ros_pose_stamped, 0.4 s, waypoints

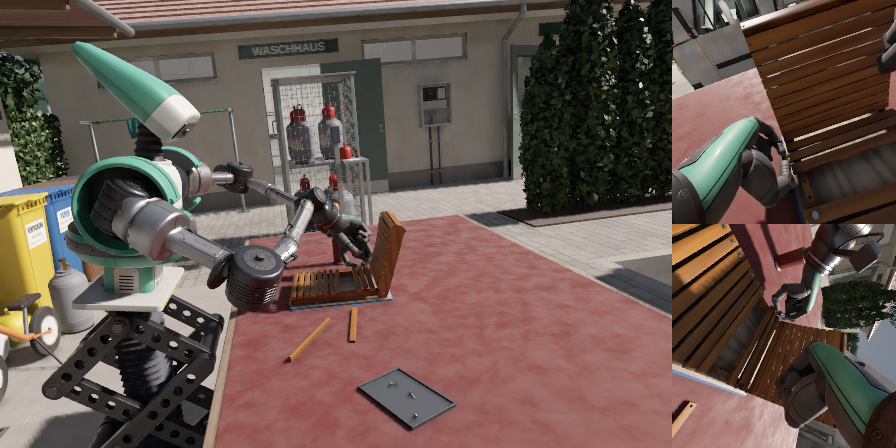R 563 3 114, 55 -29 -78, 34 93 -11, 0, tips 21 44 80, 18 46 124, 6 43 74, -10 40 66, -22 38 60. L 577 171 30, 4 -38 -92, -100 3 -5, 2, tips 18 -34 106, 19 -57 108, 7 -45 63, -10 -43 56, -22 -42 51. Base. Camera 359 -1144 481, 12 97 -22, 99 -14 -9
right_pose: {position: {x: 0.5634, y: 0.0031, z: 0.1140}, orientation: {x: 0.144, y: 0.933, z: -0.109, w: 0.311}}
right_gripper: {position: 0.0000}
right_thumb: {thumb_x: 0.0214, thumb_y: 0.0440, thumb_z: 0.0803}
right_index: {index_x: 0.0175, index_y: 0.0459, index_z: 0.1239}
right_middle: {middle_x: 0.0064, middle_y: 0.0432, middle_z: 0.0743}
right_ring: {ring_x: -0.0102, ring_y: 0.0401, ring_z: 0.0663}
right_little: {little_x: -0.0222, little_y: 0.0384, little_z: 0.0595}
left_pose: {position: {x: 0.5768, y: 0.1712, z: 0.0298}, orientation: {x: 0.681, y: -0.707, z: 0.153, w: 0.120}}
left_gripper: {position: 0.0024}
left_thumb: {thumb_x: 0.0181, thumb_y: -0.0338, thumb_z: 0.1063}
left_index: {index_x: 0.0187, index_y: -0.0572, index_z: 0.1082}
left_middle: {middle_x: 0.0068, middle_y: -0.0452, middle_z: 0.0625}
left_ring: {ring_x: -0.0100, ring_y: -0.0433, ring_z: 0.0559}
left_little: {little_x: -0.0217, little_y: -0.0419, little_z: 0.0510}
base: {forward: 0.0000, left: 0.0000, turn_left: 0.000}

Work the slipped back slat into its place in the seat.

right_pose: {position: {x: 0.5633, y: 0.0031, z: 0.1134}, orientation: {x: 0.143, y: 0.933, z: -0.110, w: 0.312}}
right_thumb: {thumb_x: 0.0207, thumb_y: 0.0440, thumb_z: 0.0813}
right_index: {index_x: 0.0168, index_y: 0.0473, index_z: 0.1243}
right_middle: {middle_x: 0.0064, middle_y: 0.0432, middle_z: 0.0744}
right_ring: {ring_x: -0.0103, ring_y: 0.0401, ring_z: 0.0659}
right_little: {little_x: -0.0222, little_y: 0.0383, little_z: 0.0595}
left_pose: {position: {x: 0.5765, y: 0.1702, z: 0.0294}, orientation: {x: 0.681, y: -0.706, z: 0.151, w: 0.122}}
left_gripper: {position: 0.0004}
left_thumb: {thumb_x: 0.0182, thumb_y: -0.0382, thumb_z: 0.1038}
left_index: {index_x: 0.0194, index_y: -0.0527, index_z: 0.1057}
left_middle: {middle_x: 0.0068, middle_y: -0.0445, middle_z: 0.0632}
left_ring: {ring_x: -0.0104, ring_y: -0.0429, ring_z: 0.0558}
left_little: {little_x: -0.0212, little_y: -0.0413, little_z: 0.0512}
base: {forward: 0.0000, left: 0.0003, turn_left: 0.000}
